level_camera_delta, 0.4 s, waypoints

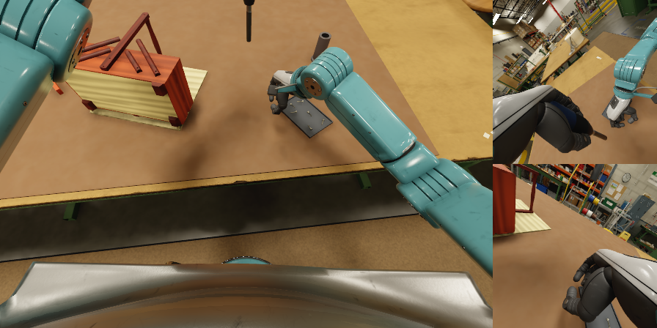R 71 452 418, -24 97 -2, -9 0 100, 5, tips 18 32 107, 18 61 108, 7 43 74. L 12 188 465, 1 100 2, -94 2 -34, 26, tips 15 -18 124, 23 -59 125, 7 -58 126. Base. Camera 1276, 0 89 46, 100 0 0

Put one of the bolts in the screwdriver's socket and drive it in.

R550510540500536500501t500500500i500500500m500500500 L510505480500520500485t500486498i499509497m498512493 B500500500
